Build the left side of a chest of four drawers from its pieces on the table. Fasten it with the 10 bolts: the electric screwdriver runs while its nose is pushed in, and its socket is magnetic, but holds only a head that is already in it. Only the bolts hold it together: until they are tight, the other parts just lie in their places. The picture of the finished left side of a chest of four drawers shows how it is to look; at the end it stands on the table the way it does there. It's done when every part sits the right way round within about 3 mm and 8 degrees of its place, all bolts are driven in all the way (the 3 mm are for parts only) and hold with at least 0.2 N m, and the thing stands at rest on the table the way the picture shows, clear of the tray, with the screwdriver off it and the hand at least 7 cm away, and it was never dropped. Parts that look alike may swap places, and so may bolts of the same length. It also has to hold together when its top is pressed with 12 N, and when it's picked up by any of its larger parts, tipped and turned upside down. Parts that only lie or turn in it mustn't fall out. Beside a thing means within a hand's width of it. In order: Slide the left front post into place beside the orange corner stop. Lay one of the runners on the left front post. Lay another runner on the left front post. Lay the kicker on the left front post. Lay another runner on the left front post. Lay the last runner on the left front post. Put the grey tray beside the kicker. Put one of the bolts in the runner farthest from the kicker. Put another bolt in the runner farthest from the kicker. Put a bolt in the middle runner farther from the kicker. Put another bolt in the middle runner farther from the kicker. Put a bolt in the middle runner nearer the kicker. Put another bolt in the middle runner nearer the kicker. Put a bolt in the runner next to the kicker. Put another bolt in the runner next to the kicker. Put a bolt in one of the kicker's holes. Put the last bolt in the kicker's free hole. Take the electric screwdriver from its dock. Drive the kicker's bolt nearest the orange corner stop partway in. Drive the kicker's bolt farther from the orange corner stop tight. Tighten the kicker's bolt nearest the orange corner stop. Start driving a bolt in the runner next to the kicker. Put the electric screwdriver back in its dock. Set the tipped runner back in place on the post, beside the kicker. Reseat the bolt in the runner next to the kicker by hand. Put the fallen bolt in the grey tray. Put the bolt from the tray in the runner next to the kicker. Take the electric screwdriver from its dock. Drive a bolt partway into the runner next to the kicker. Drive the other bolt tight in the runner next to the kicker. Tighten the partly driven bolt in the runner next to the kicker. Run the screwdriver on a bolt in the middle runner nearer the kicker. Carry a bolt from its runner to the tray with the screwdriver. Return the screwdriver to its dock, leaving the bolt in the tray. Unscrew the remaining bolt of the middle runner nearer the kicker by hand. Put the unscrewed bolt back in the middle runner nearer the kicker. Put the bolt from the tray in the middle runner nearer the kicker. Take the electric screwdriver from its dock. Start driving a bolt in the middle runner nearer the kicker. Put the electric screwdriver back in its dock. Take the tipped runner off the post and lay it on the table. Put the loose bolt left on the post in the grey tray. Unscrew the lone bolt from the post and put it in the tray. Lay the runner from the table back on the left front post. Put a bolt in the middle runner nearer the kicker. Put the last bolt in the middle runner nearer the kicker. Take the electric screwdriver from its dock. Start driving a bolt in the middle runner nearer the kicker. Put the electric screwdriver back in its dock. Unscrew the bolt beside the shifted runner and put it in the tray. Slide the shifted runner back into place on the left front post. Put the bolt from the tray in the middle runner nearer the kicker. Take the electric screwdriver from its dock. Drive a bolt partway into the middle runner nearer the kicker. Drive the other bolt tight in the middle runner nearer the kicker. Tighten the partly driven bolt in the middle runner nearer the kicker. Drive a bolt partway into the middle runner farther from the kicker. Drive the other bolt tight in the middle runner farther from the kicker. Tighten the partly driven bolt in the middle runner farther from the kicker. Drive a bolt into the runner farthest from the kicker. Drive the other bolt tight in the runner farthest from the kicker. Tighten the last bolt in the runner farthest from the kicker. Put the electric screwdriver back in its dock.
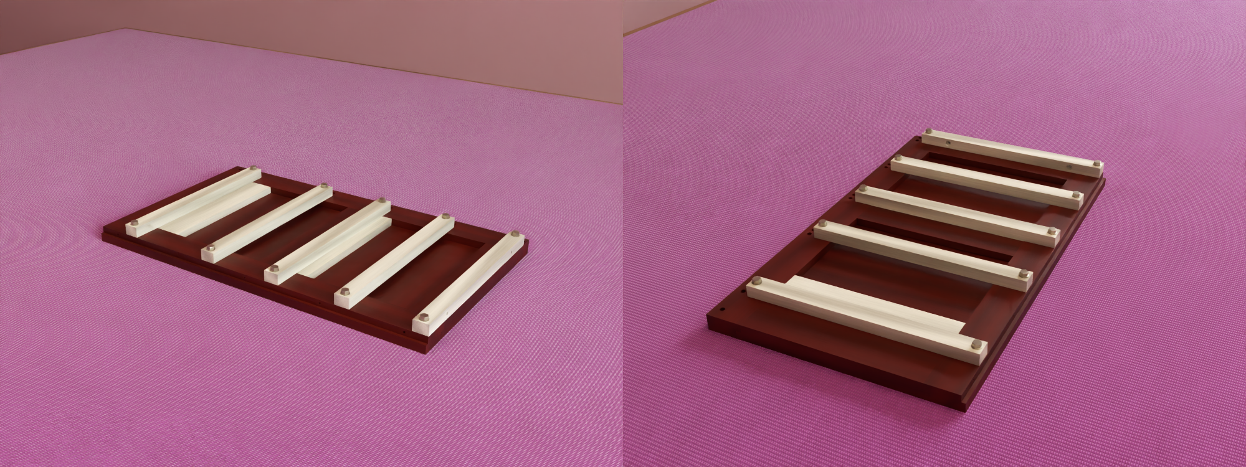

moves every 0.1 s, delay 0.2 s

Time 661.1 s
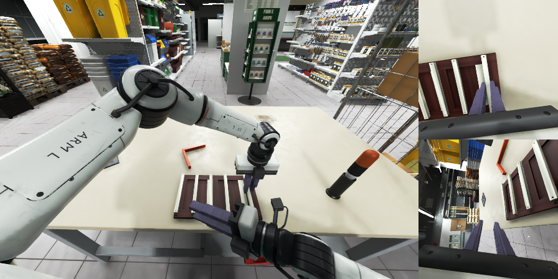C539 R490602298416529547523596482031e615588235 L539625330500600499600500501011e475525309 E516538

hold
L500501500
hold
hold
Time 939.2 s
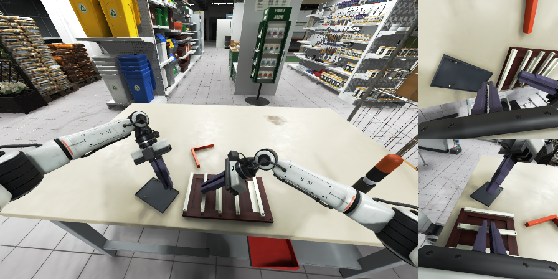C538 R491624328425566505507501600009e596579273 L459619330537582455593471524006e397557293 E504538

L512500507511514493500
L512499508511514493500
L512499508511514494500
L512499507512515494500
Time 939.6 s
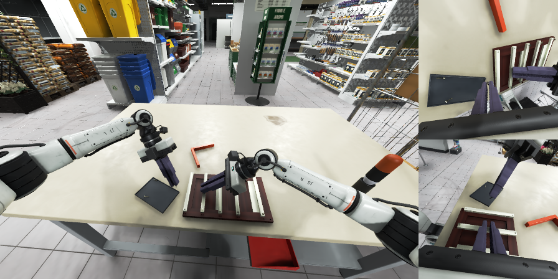C538 R491624328425566505507501600009e596579273 L465618333538584461591459498006e398558293 E504538

L512498507512515494500
L511498507511514494500
L512498508511515495500
L512499508511515495500
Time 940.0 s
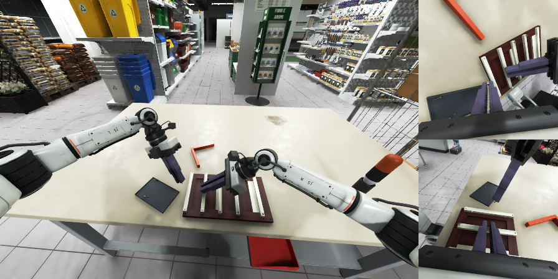C538 R491624328425566505507501600009e596579273 L470617336537587468583453470006e400558294 E504538

L512499508511515495500
L511500507511515496500
L511500507511515496500
L511499508511515496500
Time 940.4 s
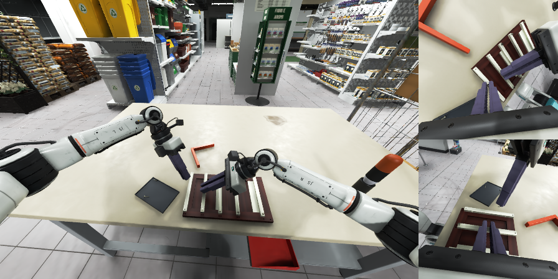C538 R491624328425566505507501600009e596579273 L476616339537589474570454445006e403558296 E504538

L512499508511515496500
L512499508511515497500
L511500507512515497500
L512500507512516497500
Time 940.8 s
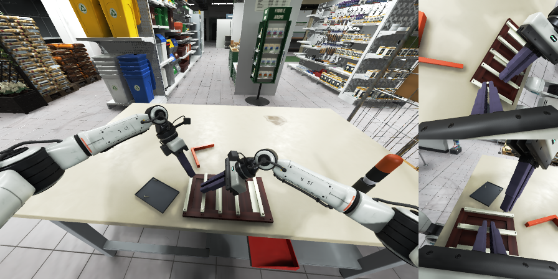C538 R491624328425566505507501600009e596579273 L481616342537591480552462423006e405558297 E504538

L512500507511516498500
L512499508511515498500
L511499508511515498500
L511499507511516499500
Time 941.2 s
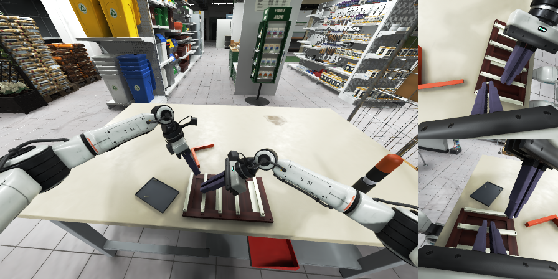C538 R491624328425566505507501600009e596579273 L487615345537592487530475408006e408558298 E504538

L511499508511516499500
L511500507510514499500
L509502506509512499500
L507506504507509499500
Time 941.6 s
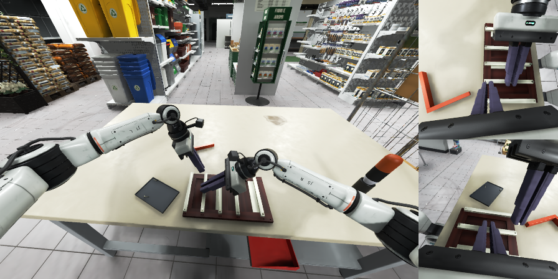C538 R491624328425566505507501600009e596579273 L492614348537593494506491401006e411558299 E504538

L503510502504505499500
L501511501
L500507501500500500500
L500504500
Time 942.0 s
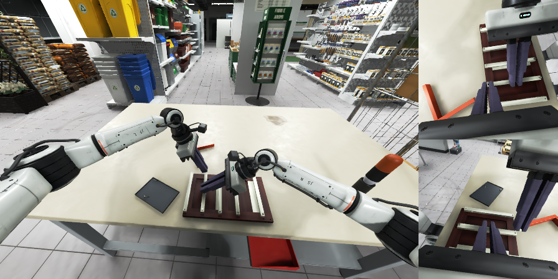C538 R491624328425566505507501600009e596579273 L495617349538593498495499400006e412559299 E504538

L500502500
L500502500
hold
hold
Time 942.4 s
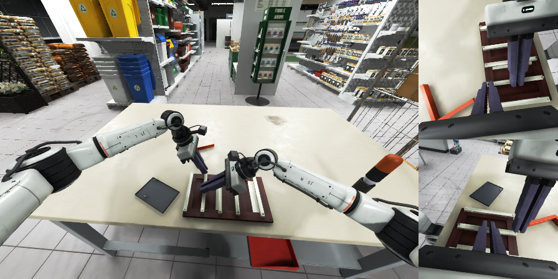C538 R491624328425566505507501600009e596579273 L495619349537593497495499400006e412560299 E504538

hold
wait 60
L500501500
L500503500
L500504500
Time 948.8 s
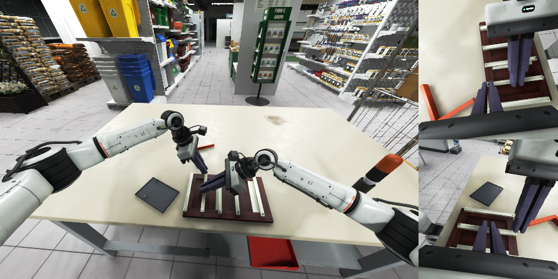C538 R491624328425566505507501600009e596579273 L495619349537593497495499400006e412560299 E504538

L500504500
hold
L500502501
hold
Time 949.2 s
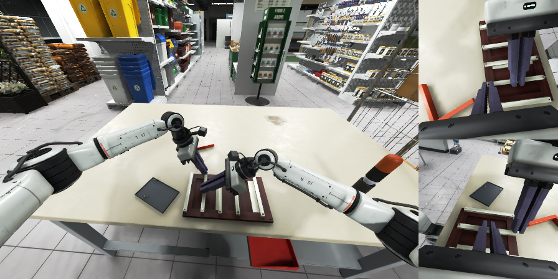C538 R491624328425566505507501600009e596579273 L495620349537593497495499400006e412560299 E504538

L500503501
hold
L500503500
L500503500500500500500
L501503501500500499500
L500503501499500496500
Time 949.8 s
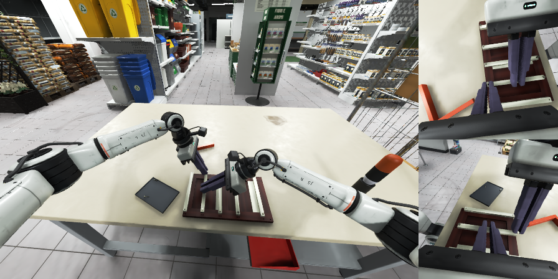C537 R491624328425566505507501600009e596579273 L495620349538593498495499400006e413561299 E504538

L499501500499500492500
L499501500500500488500
L499501500500500487500
L500501501499500487500
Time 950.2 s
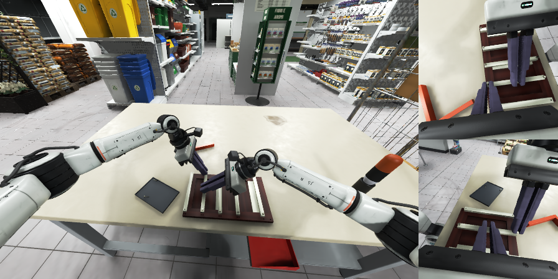C538 R491623328425566505507501600009e596579273 L495621349546589496495499400006e410563298 E504538

L499501501499500486500
L499502501499500488500
L499503501500500493500
L500502501500500497500
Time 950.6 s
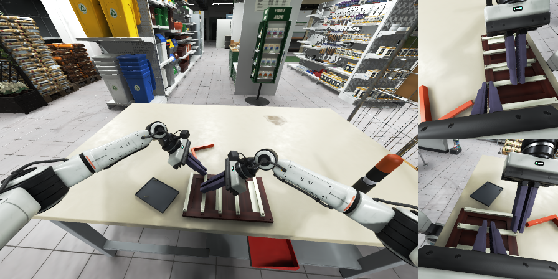C538 R491623328425566505507501600009e596579273 L494621349563578495494499400006e404569293 E504538

hold
hold
hold
hold
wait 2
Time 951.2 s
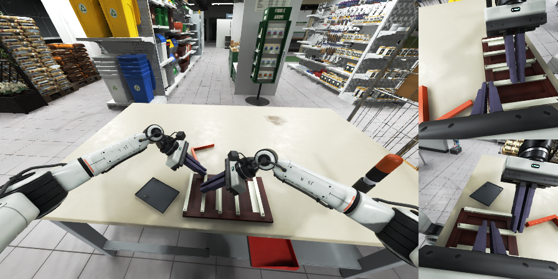C538 R491624328425566505507501600009e596579273 L493622349566575495494498400006e404571291 E504538

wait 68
L500501500
L500502500500499499514
L500503500500500499505
L500502500500500500500
hold
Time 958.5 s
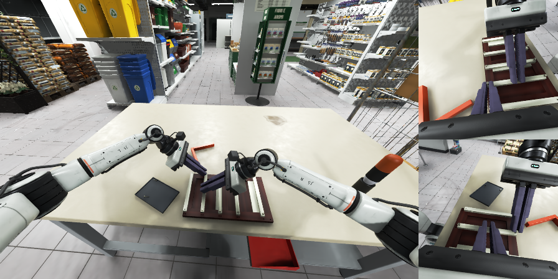C538 R491624328425566505507501600009e596579273 L493622349567574495495498400006e403571291 E504538

hold
hold
hold
L496493500
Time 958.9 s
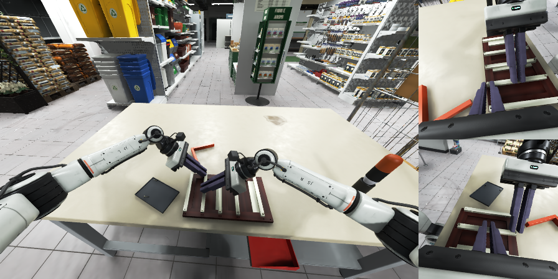C538 R491624328425566505507501600009e596579273 L493623349567574495495499400011e403571291 E504538

L491486499500500501489e491488500
L478485494500500506500
L465490487500499511500
L455496482499499515500
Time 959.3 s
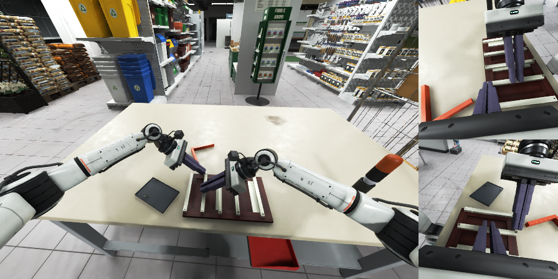C538 R491624328425566505507501600009e596579272 L492620349566575495495499400000e401569291 E504538

L450500480499499517500
L448501479500498518500
L447501478500498518500
L447500478500499518500
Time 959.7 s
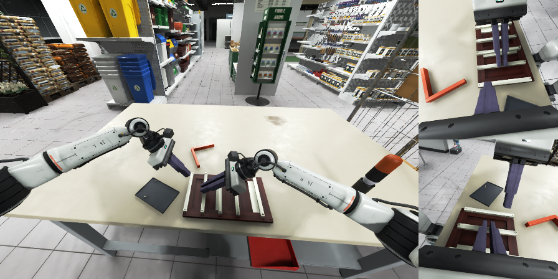C538 R491624328425566505507501600009e596580272 L474617342550587497497498400000e390562287 E504538

L447501477499499519500
L447500477499498519500
L448500478500498518500
L456502481500499516500
